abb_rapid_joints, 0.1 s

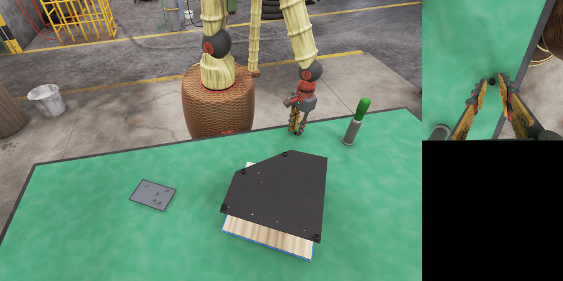R joints -42 -2 52 104 -1 27 -64, 333 278 29, 0 -1 -100, -96 -29 0, 28. Torso joints 153. Base. Camera 1067 -198 776, -71 10 -70, 20 98 -6
MoveAbsJ [-42.3,-2.2,51.8,104.2,-0.8,26.8,-64.0], vmax, fine, tool0;
g_MoveTo 27.8;
Set_torso [153.3];
Set_base [0.0,0.0,0.0];

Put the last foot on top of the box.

MoveAbsJ [-42.3,-1.4,52.3,103.7,-0.6,25.7,-64.2], vmax, fine, tool0;
g_MoveTo 28.3;
Set_base [0.0,-0.2,0.0];
